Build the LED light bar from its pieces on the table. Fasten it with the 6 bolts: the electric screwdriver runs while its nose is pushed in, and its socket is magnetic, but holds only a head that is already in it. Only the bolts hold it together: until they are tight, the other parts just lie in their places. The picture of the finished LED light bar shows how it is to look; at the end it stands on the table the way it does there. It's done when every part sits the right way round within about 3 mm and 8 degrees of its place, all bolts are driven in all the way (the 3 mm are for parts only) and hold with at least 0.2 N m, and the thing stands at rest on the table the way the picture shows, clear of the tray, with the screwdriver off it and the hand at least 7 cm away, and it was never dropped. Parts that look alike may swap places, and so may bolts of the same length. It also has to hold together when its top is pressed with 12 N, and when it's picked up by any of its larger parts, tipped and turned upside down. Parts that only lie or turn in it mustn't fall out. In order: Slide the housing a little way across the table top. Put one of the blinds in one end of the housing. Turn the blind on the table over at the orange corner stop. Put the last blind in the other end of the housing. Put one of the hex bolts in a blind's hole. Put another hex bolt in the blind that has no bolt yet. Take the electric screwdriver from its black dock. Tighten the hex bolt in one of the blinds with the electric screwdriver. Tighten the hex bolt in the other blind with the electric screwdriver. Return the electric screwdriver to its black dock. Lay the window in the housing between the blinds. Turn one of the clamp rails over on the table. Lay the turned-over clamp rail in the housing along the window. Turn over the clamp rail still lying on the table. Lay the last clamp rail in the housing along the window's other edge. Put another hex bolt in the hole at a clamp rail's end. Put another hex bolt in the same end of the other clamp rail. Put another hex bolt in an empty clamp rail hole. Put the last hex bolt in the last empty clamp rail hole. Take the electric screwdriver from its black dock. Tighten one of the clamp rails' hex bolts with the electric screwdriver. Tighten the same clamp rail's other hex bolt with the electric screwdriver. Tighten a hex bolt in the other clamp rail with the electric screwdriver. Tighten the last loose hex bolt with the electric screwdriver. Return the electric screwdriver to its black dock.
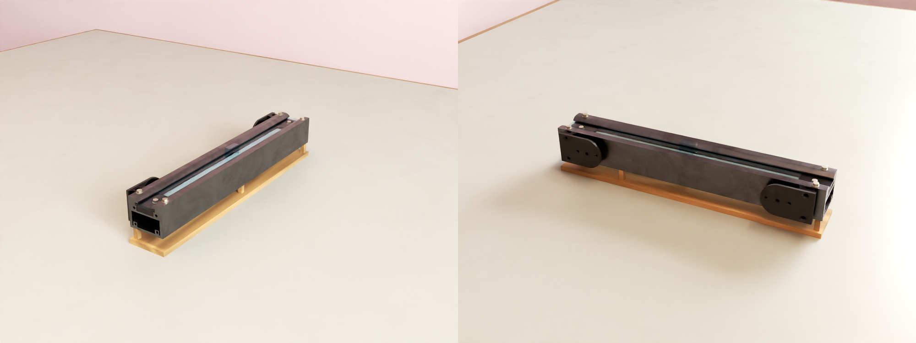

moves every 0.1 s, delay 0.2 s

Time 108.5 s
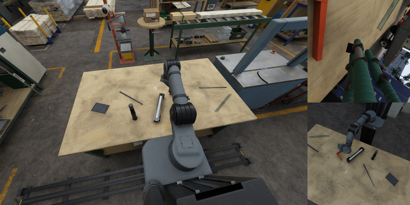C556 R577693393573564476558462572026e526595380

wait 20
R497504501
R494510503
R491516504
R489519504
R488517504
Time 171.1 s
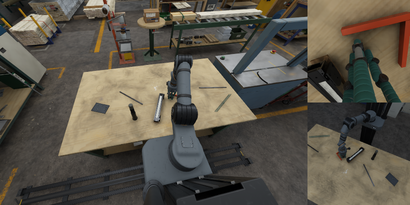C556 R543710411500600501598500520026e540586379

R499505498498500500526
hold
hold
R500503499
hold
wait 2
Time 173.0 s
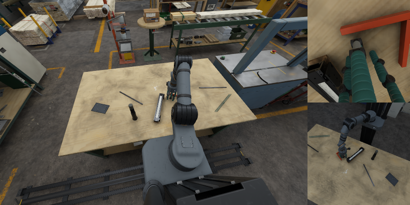C556 R543711410500600499598500520050e540587379

hold
hold
hold
hold
hold
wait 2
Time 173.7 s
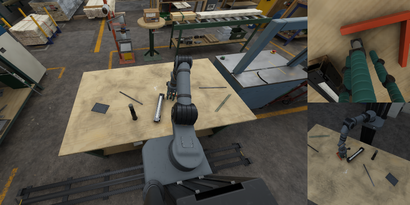C556 R543711410500600499598500520050e540587379

hold
hold
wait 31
R500500500500500500503
R500496500
R500490499500500501507
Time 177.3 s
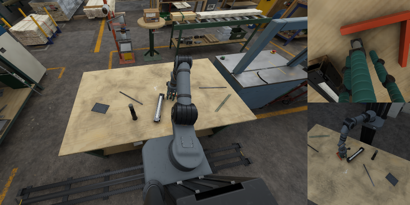C556 R543711410500600499598500520050e540587379

R500482498
R500476497
R499477497
R499484498
R499492499
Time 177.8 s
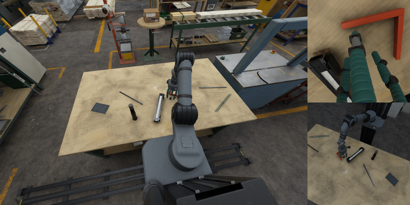C556 R543702410499600500598501520062e541581376

R499497500499500500506
hold
hold
R501500500500500500497
hold
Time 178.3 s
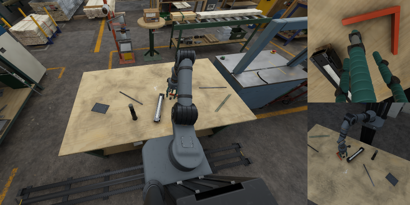C556 R542699409499600499598501520068e540577375

hold
hold
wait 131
R500500500500501500503
R500501500500506500500
R500501500500512500494
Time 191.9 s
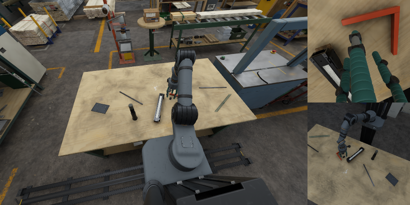C556 R543699409499600499598501520064e541577375

R501501501500518500500
R502502500500523500492
R503502499500526500500
R503502499500526500500
R502502500500526500500
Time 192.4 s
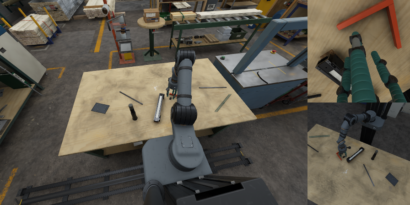C556 R543699409499600499600501494060e541578375

R502503500500526499497
R501503500500526500500
R502502500500526500500
R503501500500526500500
R502502500500526500496
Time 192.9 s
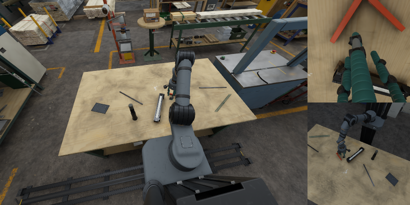C556 R544701409499600499585500447056e541579375

R502502501500526500500
R502502501500526500500
R502503499500526499500
R502504499500525499500
R501508500500519500500
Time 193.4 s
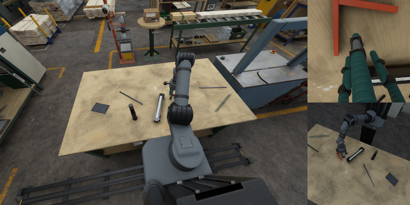C556 R546701409499600499548500412053e541580375

R501513501500511500503
R501513501500505500500
R500510500500502500497
R500506499
hold
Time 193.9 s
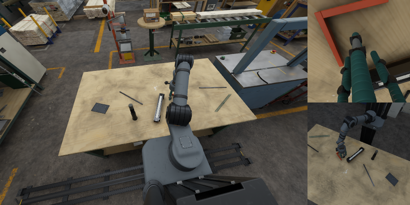C556 R546707409499600499520499402055e541584376

hold
hold
hold
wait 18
R500502501
R500505501
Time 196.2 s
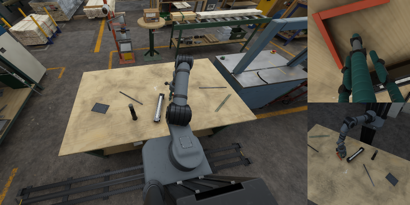C556 R546708409499600499520499402051e541585377

R500506500
R500505499
hold
R500501500
hold
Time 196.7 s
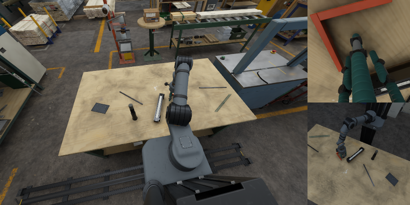C556 R546710409499600499520499402051e541587377

R500500501500500500487
hold
hold
hold
hold
hold
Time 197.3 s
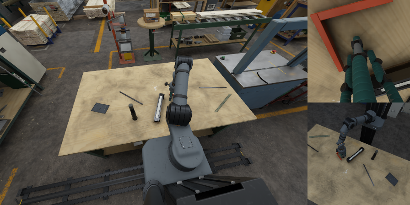C556 R546710409499600499520499402040e541588377

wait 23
R499499500
R499491500
R499480500
R497468500500498500500
R493461499500495500500
R483466497500487500500
R472477496500479501500
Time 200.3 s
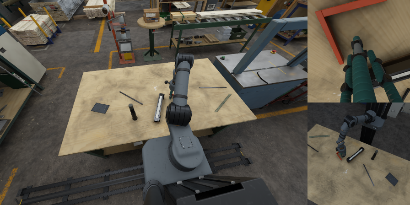C556 R546702409499600500521500402040e540581375

R466488494500475501500
R467494493500474501500
R467496493500473501500
R468497493500474501500
R467497493500474501500
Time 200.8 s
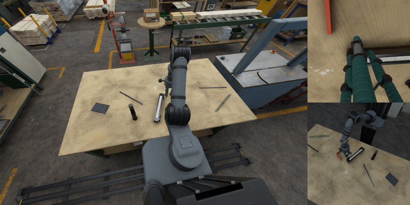C556 R532691407498600500555501417040e531570370

R466497493501474501500
R465498493501474501500
R466498493501474501500
R467498495501474501500
R468498494501475501500
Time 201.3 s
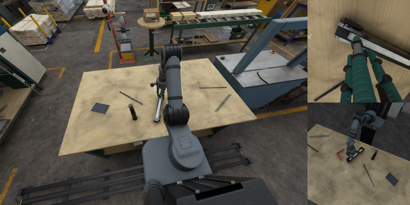C556 R513689403497600500589503454040e519568368

R467498494501474501500
R467497494501474501500
R467497493501474501500
R467497494502475501500
R467497494502474501500
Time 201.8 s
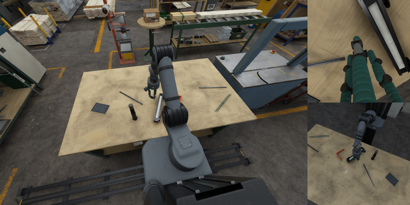C556 R495688399495600501600505502040e508567365

R467498494502474501500
R466498493502474501500
R466497493502475501500
R466497494502475501500
R466498495502474501500
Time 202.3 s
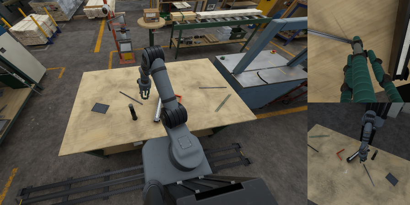C556 R479687396493600501589505545040e498567361

R465497495502474500500
R466497495502475500500
R467498495502475501500
R468499495503474501500
R469499495503474501500
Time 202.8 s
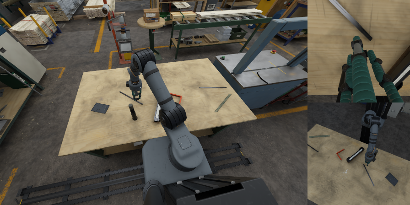C556 R460685393492600501557503582040e487569357

R468498494503474501500
R468497494503474501500
R468497494503474500500
R469497494503476500500
R471497494503478501500
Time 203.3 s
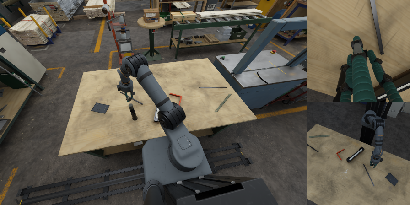C556 R441684390490599502506499600040e478573354

R477497496503483501500
R485498498502488500500
R493499499
R498500500500499501500
R500500500
